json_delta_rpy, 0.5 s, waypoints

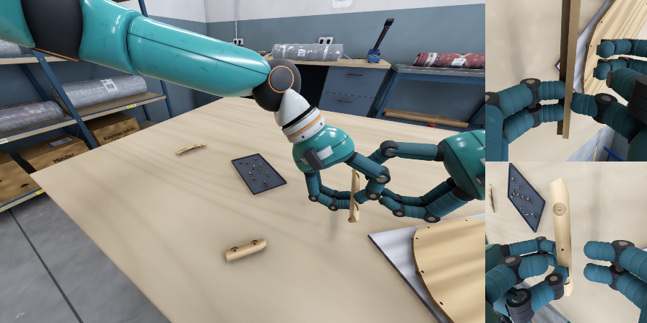R 466 -47 93, 0 70 -71, 0 -71 -70, 30, tips 0 -24 130, 12 23 131, -12 23 131. L 437 -29 72, 0 -70 -71, -1 -71 70, 1, tips 0 11 129, 12 -7 130, -12 -7 130. Base. Head 30 36. Camera 184 44 291, 70 41 -59, 51 -86 0

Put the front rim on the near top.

{"right": {"position": {"x": 2.9, "y": 28.2, "z": -22.5}, "rotation": {"roll": -1.6, "pitch": -0.9, "yaw": 0.1}, "thumb": {"thumb_x": 0.0, "thumb_y": 0.2, "thumb_z": -0.1}, "index": {"index_x": 0.0, "index_y": -0.1, "index_z": 0.1}, "middle": {"middle_x": 0.0, "middle_y": -0.1, "middle_z": 0.1}}, "left": {"position": {"x": 0.0, "y": 0.1, "z": 0.0}, "rotation": {"roll": 0.0, "pitch": -0.1, "yaw": 0.0}, "grip": 0.00, "thumb": {"thumb_x": 0.0, "thumb_y": -4.9, "thumb_z": -2.9}, "index": {"index_x": 0.0, "index_y": 4.8, "index_z": -2.7}, "middle": {"middle_x": 0.0, "middle_y": 3.6, "middle_z": -1.8}}, "head": {"pan": -0.1, "tilt": 0.0}}
